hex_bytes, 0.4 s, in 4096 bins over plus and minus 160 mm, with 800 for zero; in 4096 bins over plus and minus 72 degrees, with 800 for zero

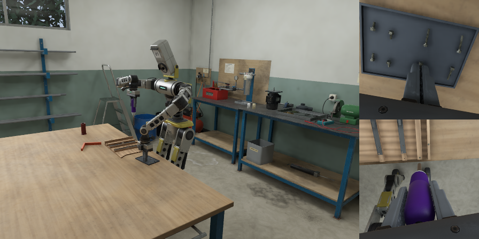R -357 403 1985, -1 100 -1, -71 0 70, 34. L -212 692 1586, 0 100 0, 70 0 -72, 2. Base. Camera 708, 1 25 97, 100 -3 0

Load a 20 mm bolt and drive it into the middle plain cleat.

8DE6CF838800800800C8E8257736C188A817770FFF800800800
